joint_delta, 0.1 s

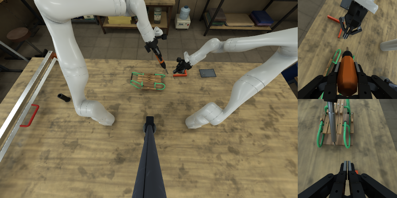R joints -47 56 -64 109 20 38 73, 475 -209 116, 0 59 -81, 100 0 0, 2. L joints 3 35 -44 80 -2 59 29, 461 -52 278, -11 -47 -88, -90 -33 29, 33. Camera -101 2 803, 41 1 -91, 3 -100 0

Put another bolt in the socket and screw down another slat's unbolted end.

R529504492512489462481504 L588501533413577632482490
